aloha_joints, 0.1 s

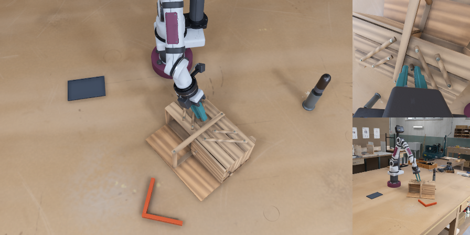R joints 3 16 124 21 42 5, 350 56 146, 14 31 -94, -68 -66 -32, 13. Camera 879 -82 1090, -49 5 -87, 13 99 -1
[0.058, 0.281, 2.164, 0.360, 0.741, 0.088, 0.16]

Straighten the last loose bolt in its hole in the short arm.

[0.058, 0.281, 2.163, 0.359, 0.742, 0.088, 0.12]
